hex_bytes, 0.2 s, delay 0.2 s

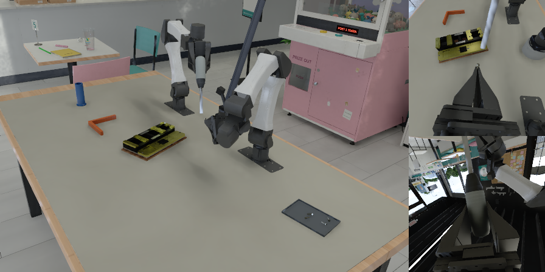R -2 414 1354, 9 3 -100, 100 0 9, 37. L 27 564 1227, -58 51 63, 80 25 54, 2. Camera 723, 1 45 89, 100 -3 0

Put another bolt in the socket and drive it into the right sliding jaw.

800800800800800800A3883980B87A80E8027F5FFF
